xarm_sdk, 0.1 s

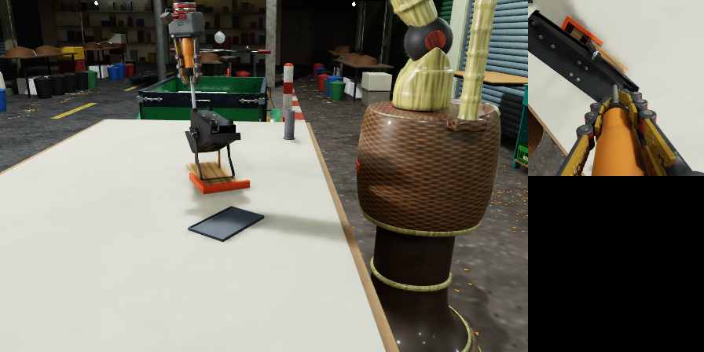R 707 12 270, -7 1 -100, 90 -42 -6, 25. Base. Camera 454 1289 400, 3 -95 -31, -100 -3 1
arm.set_servo_cartesian([706.9, 11.6, 270.3, -176.4, 1.3, 65.0])
arm.set_gripper_position(158)
base.move(0.0, 0.0, 0.0)

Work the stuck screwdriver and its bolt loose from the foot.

arm.set_servo_cartesian([706.2, 11.9, 274.0, -175.8, 1.0, 65.0])
arm.set_gripper_position(38)
base.move(-0.1, 0.0, 0.0)
